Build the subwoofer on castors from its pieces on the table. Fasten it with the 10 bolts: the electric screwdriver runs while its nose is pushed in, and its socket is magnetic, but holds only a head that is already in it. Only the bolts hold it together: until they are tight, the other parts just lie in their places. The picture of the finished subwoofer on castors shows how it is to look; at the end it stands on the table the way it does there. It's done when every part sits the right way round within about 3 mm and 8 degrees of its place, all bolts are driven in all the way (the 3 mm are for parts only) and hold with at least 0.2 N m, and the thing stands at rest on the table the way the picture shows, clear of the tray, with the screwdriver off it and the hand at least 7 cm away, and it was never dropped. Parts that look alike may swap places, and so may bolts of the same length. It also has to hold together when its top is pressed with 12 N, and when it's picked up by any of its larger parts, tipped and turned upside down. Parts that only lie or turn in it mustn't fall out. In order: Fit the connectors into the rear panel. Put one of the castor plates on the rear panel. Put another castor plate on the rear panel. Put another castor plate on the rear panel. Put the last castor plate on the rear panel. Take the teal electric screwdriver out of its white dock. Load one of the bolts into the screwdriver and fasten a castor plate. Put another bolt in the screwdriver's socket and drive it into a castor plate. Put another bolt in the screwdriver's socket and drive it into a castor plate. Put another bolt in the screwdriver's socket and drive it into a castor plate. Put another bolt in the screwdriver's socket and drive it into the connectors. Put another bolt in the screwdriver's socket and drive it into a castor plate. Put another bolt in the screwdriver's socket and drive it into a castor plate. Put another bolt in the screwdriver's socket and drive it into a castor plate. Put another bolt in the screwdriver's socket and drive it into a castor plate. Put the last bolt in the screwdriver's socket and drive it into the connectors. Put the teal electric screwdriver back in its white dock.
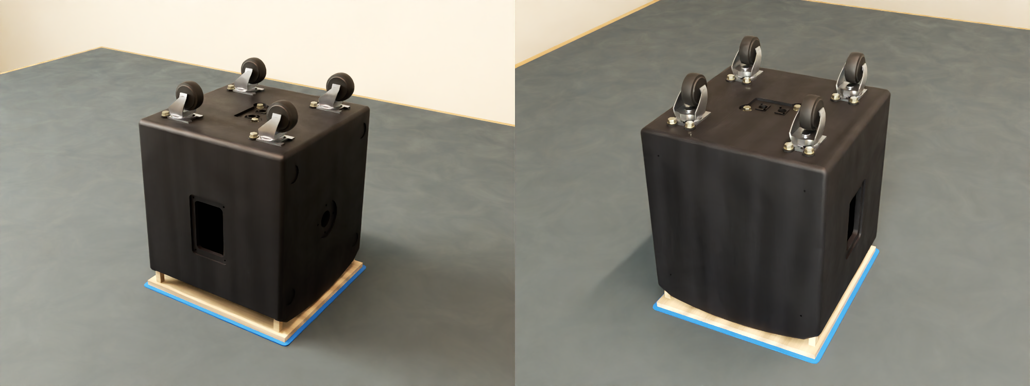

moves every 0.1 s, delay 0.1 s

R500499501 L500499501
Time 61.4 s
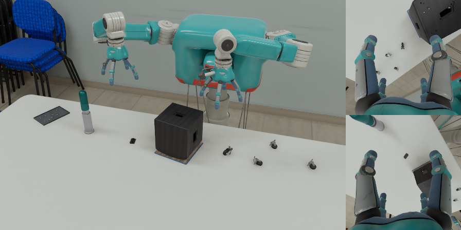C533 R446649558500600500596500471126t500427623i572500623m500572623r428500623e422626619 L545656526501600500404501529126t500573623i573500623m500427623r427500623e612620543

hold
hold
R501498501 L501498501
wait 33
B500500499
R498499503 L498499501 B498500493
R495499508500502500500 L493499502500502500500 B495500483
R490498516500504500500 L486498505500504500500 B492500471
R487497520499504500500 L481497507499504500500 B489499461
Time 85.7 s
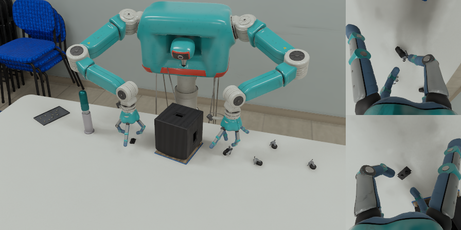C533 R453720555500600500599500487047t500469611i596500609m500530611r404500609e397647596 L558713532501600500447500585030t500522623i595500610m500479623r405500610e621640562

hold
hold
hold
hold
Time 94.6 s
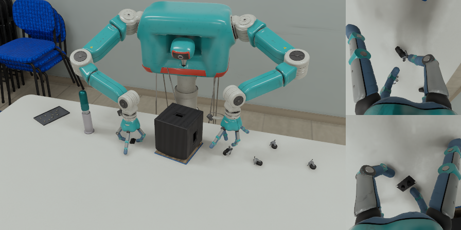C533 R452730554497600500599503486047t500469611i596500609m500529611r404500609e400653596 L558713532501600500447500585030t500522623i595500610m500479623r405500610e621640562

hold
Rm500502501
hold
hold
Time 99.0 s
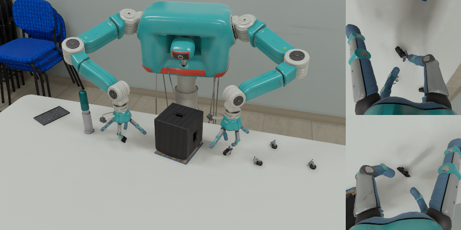C533 R445720555500600499514501599047t500469611i596500609m500530611r404500609e392640598 L558713532501600500447500585030t500522623i595500610m500479623r405500610e621640562

hold
hold
hold
hold
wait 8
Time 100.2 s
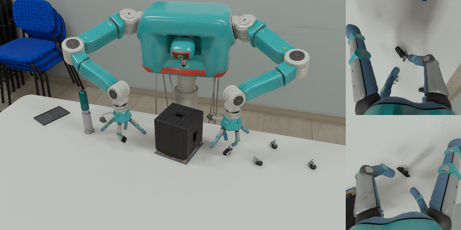C533 R445719555500600499514501599047t500469611i596500609m500530611r404500609e392640598 L558713532501600500447500585030t500522623i595500610m500479623r405500610e621640562

hold
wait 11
R500499501
R500502501
R499506501
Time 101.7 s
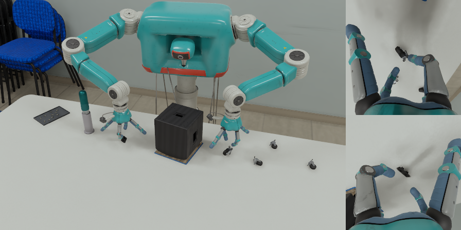C533 R445720555500600499514501599047t500469611i596500609m500530611r404500609e392640599 L558713532501600500447500585030t500522623i595500610m500479623r405500610e621640562

R499510500
R500512500
R500512500500499500500
R500510500
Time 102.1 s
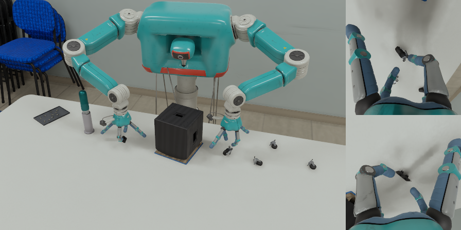C533 R444725555500600499513501599047t500469611i596500609m500530611r404500609e393644598 L558713532501600500447500585030t500522623i595500610m500479623r405500610e621640562

R500506501
R500502501
R500500501
hold
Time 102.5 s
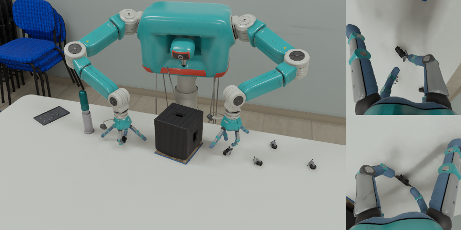C533 R444728555500600499513501599047t500469611i596500609m500530611r404500609e393645598 L558713532501600500447500585030t500522623i595500610m500479623r405500610e621640562

hold
Rt500504500m500495500
hold
Rm500495500
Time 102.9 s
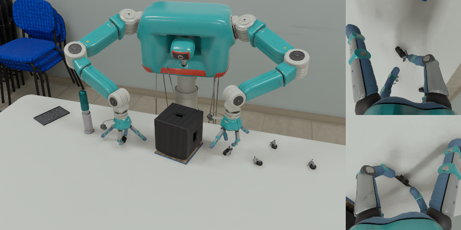C533 R444728555500600499513501599041t500472611i596500609m500527611r404500609e393645598 L558713532501600500447500585030t500522623i595500610m500479623r405500610e621640562

Rt500505500m500495500
Rt500506500m500495500
Rm500495500
Rt500500499m500498499
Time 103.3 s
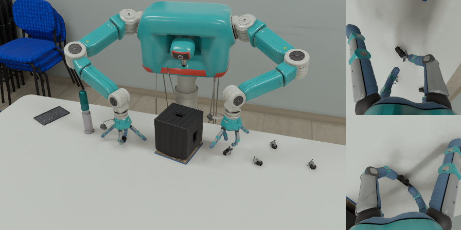C533 R444728555500600499513501599034t500476612i596500609m500524612r404500609e393645598 L558713532501600500447500585030t500522623i595500610m500479623r405500610e621640562

Rt500502497i498500501m500494496r502500501
R500498501t500504497i495500504m500492495r505500504
R500496500t500506497i495500504m500492496r505500504
R500494500i495500504r505500504
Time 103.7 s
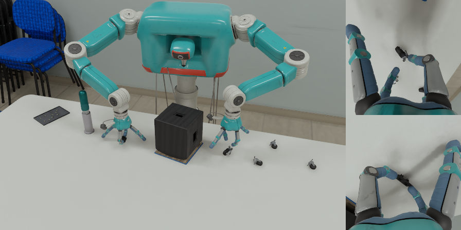C533 R444728555500600499513501599034t500475611i592500612m500523611r408500612e393645598 L558713532501600500447500585030t500522623i595500610m500479623r405500610e621640562

R500492500i495500504r505500504
R500490501i494500504r506500504
R500487501i494500504r506500504
R500488501i494500504r506500504
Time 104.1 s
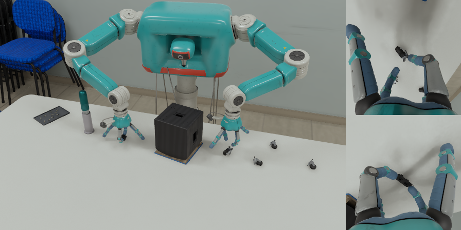C533 R444724555500600499513501599034t500475611i586500617m500523611r414500617e393643599 L558713532501600500447500585030t500522623i595500610m500479623r405500610e621640562

R500493500i494500503r506500503
Ri494500503r506500503
hold
Ri495500502r505500502
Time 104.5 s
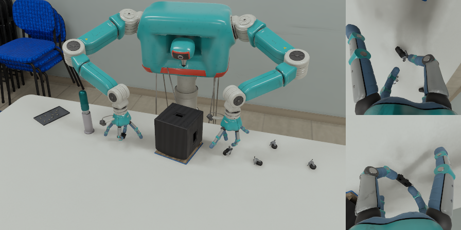C533 R444723555500600499513501599034t500475611i578500621m500523611r422500621e392642599 L558713532501600500447500585030t500522623i595500610m500479623r405500610e621640562

hold
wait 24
Rm500491496
hold
hold
